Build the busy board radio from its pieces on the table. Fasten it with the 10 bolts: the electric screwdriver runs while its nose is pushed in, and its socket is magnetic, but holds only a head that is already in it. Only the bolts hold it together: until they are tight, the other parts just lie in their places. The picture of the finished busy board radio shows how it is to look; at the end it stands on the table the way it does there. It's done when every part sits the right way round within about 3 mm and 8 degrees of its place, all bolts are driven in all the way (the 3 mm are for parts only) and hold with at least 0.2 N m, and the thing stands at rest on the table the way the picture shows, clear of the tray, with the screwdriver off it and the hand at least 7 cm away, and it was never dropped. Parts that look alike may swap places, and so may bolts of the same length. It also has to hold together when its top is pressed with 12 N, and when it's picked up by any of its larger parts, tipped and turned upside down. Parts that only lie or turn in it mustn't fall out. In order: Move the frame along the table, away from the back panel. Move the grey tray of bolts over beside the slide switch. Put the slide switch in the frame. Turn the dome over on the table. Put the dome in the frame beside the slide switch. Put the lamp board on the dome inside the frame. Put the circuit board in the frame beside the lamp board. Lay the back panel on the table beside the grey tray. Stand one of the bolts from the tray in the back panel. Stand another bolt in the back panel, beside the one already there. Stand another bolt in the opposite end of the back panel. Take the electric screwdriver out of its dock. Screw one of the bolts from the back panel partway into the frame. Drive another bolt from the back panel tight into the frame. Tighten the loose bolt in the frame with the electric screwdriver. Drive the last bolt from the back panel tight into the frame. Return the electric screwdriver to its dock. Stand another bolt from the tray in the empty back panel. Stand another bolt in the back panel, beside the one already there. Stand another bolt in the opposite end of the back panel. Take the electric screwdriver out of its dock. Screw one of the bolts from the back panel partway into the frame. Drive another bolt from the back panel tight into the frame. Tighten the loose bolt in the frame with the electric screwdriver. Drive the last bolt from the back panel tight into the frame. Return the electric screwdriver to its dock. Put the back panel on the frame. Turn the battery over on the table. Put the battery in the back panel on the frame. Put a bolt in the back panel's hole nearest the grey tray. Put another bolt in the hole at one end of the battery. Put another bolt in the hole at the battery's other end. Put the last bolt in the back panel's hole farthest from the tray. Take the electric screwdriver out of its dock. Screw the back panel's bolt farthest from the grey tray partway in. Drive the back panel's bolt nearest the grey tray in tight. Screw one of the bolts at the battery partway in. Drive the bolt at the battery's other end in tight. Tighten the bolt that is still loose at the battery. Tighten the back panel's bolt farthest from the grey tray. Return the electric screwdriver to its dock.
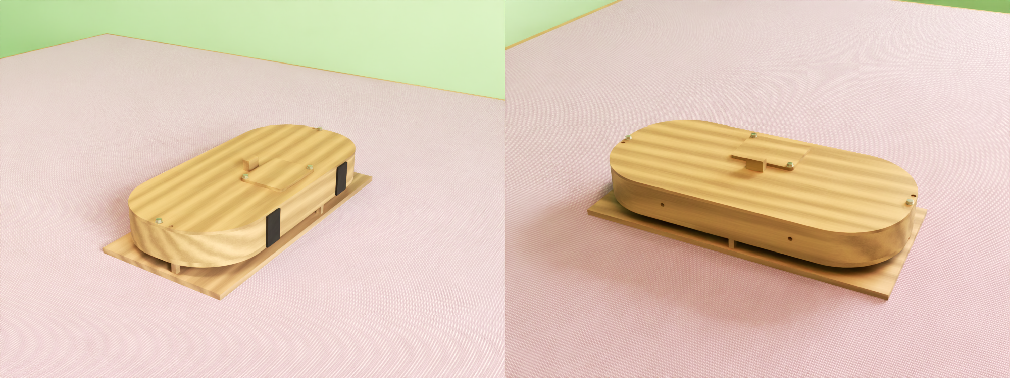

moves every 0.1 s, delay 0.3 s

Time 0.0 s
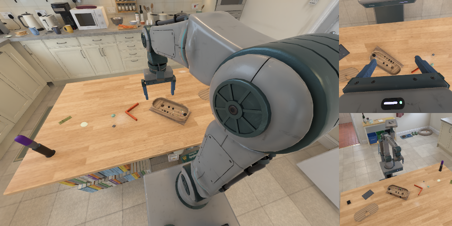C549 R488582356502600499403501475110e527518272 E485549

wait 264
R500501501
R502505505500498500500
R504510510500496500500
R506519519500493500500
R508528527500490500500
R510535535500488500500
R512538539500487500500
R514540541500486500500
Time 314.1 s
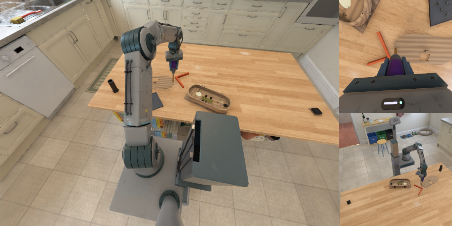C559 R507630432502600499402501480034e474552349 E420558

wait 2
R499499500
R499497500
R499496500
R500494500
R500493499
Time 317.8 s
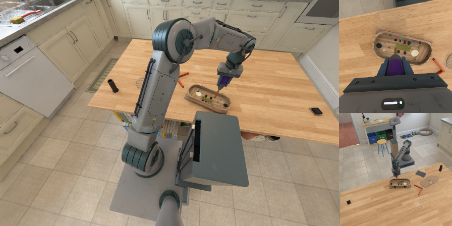C559 R579617377501600498403501525034e503540331 E420558

hold
hold
hold
hold
hold
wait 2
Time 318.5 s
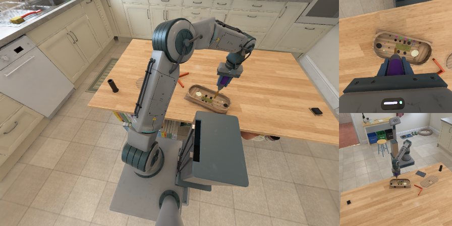C559 R579617377501600498403501525034e503540331 E420558

R500499500
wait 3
R499503500
R499508501
R498512501
R498512500
R499509499
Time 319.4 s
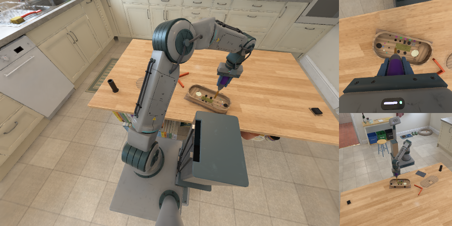C559 R579617377501600498403501525034e503540331 E420558

R500505500
R500502500
R499502500
hold
R500502500
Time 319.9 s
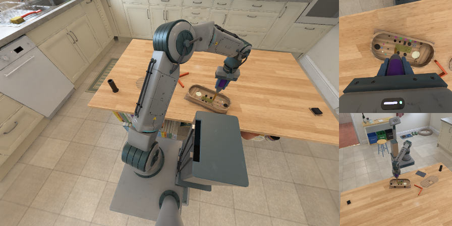C559 R578623378501600498403501525034e503541332 E420558

hold
hold
hold
hold
hold
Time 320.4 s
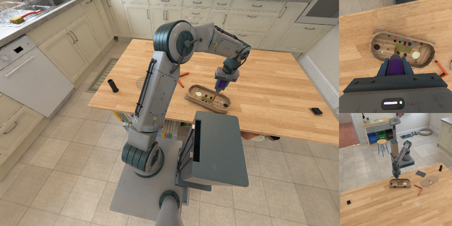C559 R578624378501600498403501525034e503541332 E420558

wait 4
R500501500
hold
R500502499
R500501499
R500502499
R500503500
R500504500
R500504500
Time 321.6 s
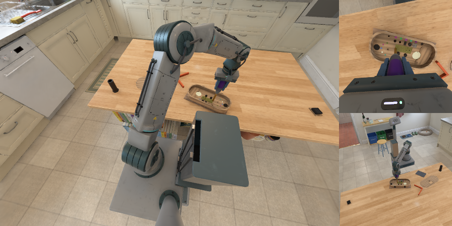C559 R578625378501600499403501525034e504541332 E420558

hold
R499503500
hold
R500503500
R500503500
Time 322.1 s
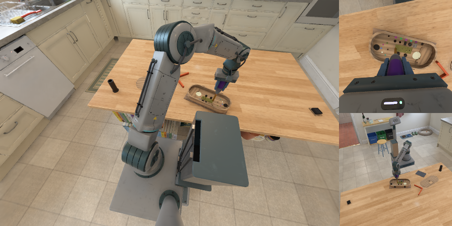C559 R579625378501600499403501525034e504542333 E420558

hold
hold
hold
R500503501
hold
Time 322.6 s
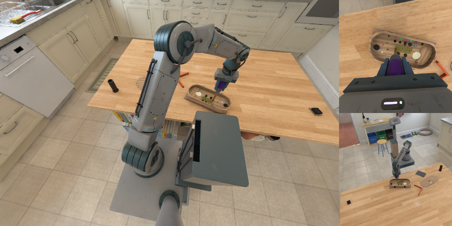C559 R578626378501600498403501525034e504542333 E420558

hold
R500503500
hold
hold
hold
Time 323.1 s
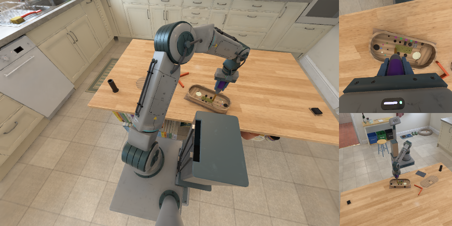C559 R579626378501600498403501525034e504542333 E420558

R500502500
R500501500
R500500500
R500499500
hold
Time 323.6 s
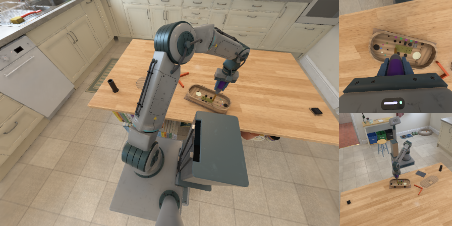C559 R579626378501600498403501525034e504542333 E420558

hold
hold
R500499500
hold
hold
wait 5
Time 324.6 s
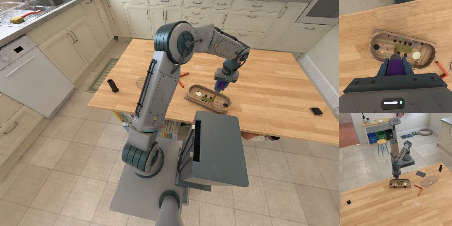C559 R578625378501600498403501525034e504542333 E420558

hold
hold
hold
hold
hold
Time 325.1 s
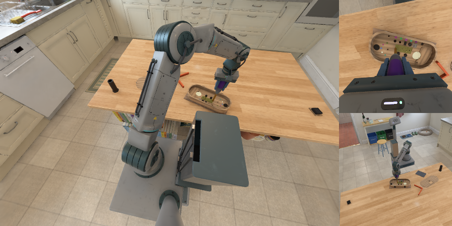C559 R578625378501600498403501525034e504542333 E420558

hold
hold
hold
hold
hold
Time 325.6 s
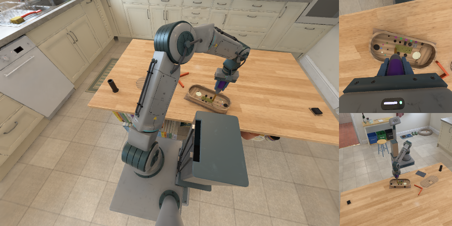C559 R578625378501600498403501525034e504542333 E420558

hold
hold
hold
hold
hold
hold
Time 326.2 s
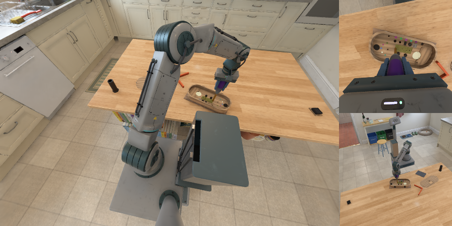C559 R578625378501600498403501525034e504542333 E420558

hold
hold
hold
hold
hold
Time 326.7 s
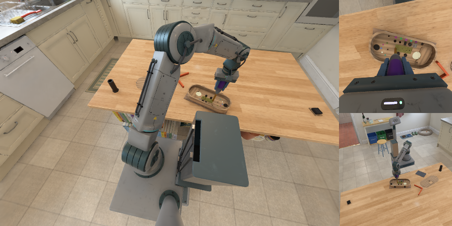C559 R578625378501600498403501525034e504542333 E420558

hold
hold
hold
hold
hold
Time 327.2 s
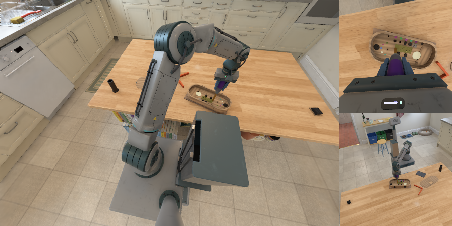C559 R578625378501600498403501525034e504542333 E420558

hold
hold
hold
hold
hold
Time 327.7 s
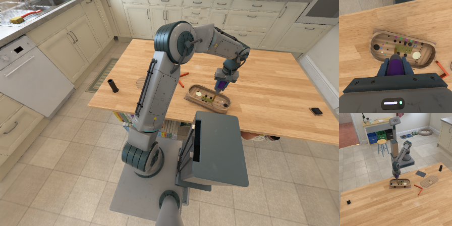C559 R578625378501600498403501525034e504542333 E420558

hold
R503500497502500503500
R507500495505500507500
R511501493507500511500
R512502492507500512500
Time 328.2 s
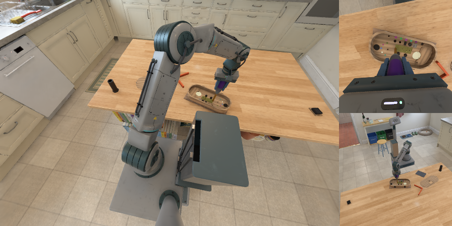C559 R579625378501600498403501525034e505542332 E420558

R511502493507500511500
R509501494506500509500
R505500496503500505500
R501497499
R500492499499500499500
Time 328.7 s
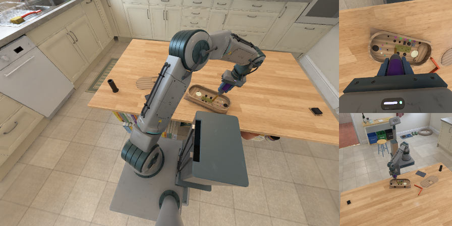C559 R585626374482598510405480524034e518546328 E420558

R500487499499500499500
R500483499
R497480502500500500500
R492473507
R484469515500500499500
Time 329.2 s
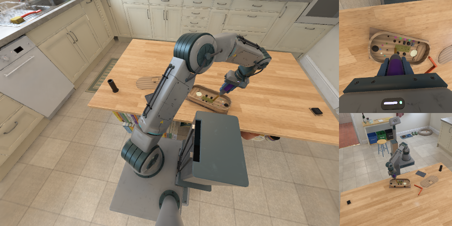C559 R585623373481598510405479524034e517545327 E420558

R472474524500500498500
R462484530499500497500
R457491535498500497500
R456492537498500497500
R456496536498500497500
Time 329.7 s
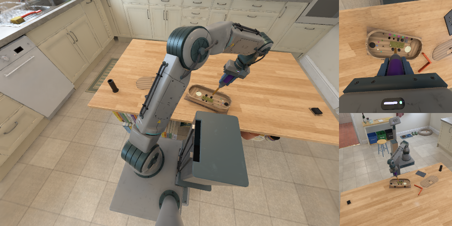C559 R577611380483598509405481524034e508540328 E420558

R455498536498500497500
R456499535498500497500e472501513
R457498535498500497500
R457498536498500497500
R457499536498500497500
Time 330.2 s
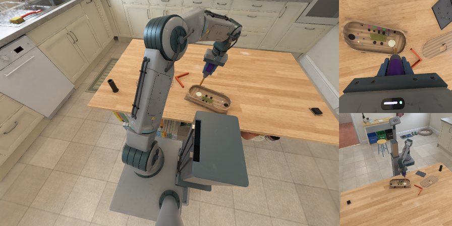C559 R556609397488599506404487525034e497538331 E420558

R457500537498500497500
R458501537498500497500
R459503536498500496500
R459506535498500497500
R459508535499500497500
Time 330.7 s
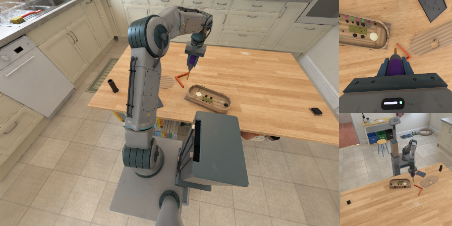C559 R532609418495600502403495526034e482543341 E420558

R463512532499500497500
R473519522
R485523511
R494520503500500500500
R498512501
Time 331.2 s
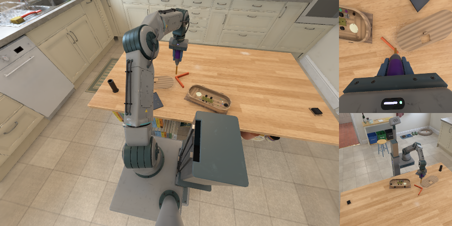C559 R513613434500600499403501526034e476551349 E420558

R499505500
hold
hold
hold
hold
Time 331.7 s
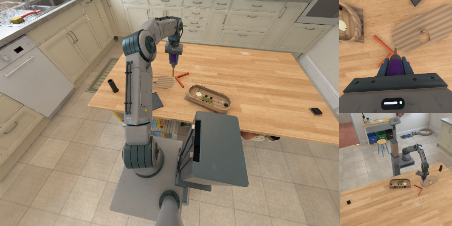C559 R509622437501600498403501526034e474555352 E420558

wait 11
R500499499500501500500
R500501499500503500500
R500502499500505500500
R500504498500510500500
R500506497500515500500
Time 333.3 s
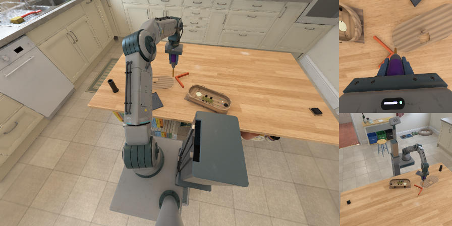C559 R509622437501600498404501527034e473555352 E420558

R499508497500516500500
R499509497500515500500
R500509498500511500500
R501509498500507500500
R501507499
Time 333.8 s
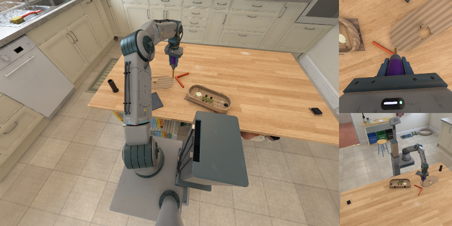C559 R510626435500600498413501549034e471555352 E420558

R500505499
hold
hold
hold
hold
